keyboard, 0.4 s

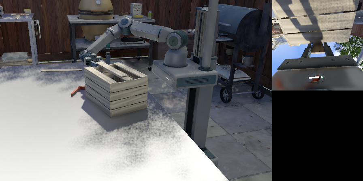R -209 478 1597, 55 -1 -84, 84 0 55, 42. Base. Camera 662, 1 37 93, 100 -2 0

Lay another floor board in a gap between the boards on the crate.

> a1 r31 s1 i4 l5 x10
